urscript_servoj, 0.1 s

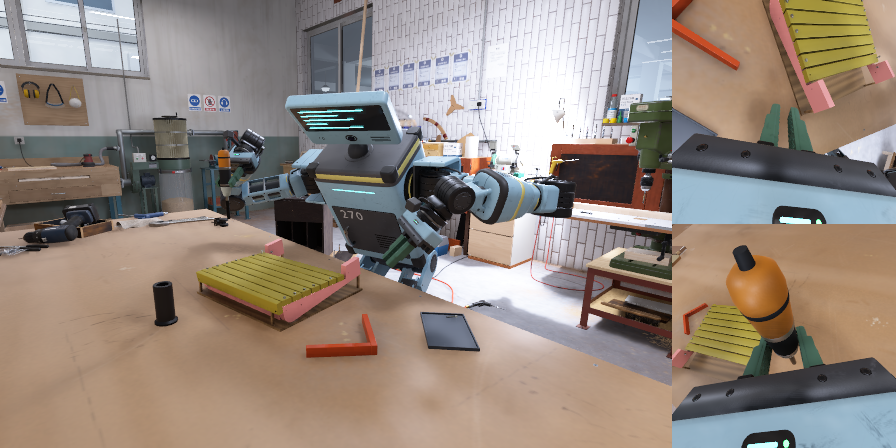R joints 98 55 -24 134 -114 93 40, 513 -246 1025, 77 28 -57, 33 -94 -1, 35. L joints 120 86 -79 124 -71 56 3, 473 303 875, 36 -57 -74, -56 -77 32, 13. Torso joints 266. Base. Camera 1240 719 1153, -78 -59 -22, -60 80 0
servoj([1.7110, 0.9543, -0.4122, 2.3440, -1.9819, 1.6244, 0.7035]) # right
rq_move(175) # right
servoj([2.0904, 1.5079, -1.3731, 2.1567, -1.2329, 0.9740, 0.0534]) # left
rq_move(225) # left
set_torso([0.266])
set_base([0.000, 0.000, 0.0000])

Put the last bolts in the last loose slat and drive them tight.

servoj([1.7134, 0.9539, -0.4123, 2.3445, -1.9819, 1.6260, 0.7045]) # right
rq_move(255) # right
servoj([2.0318, 1.6092, -1.3861, 2.0827, -1.0532, 0.9156, -0.3540]) # left
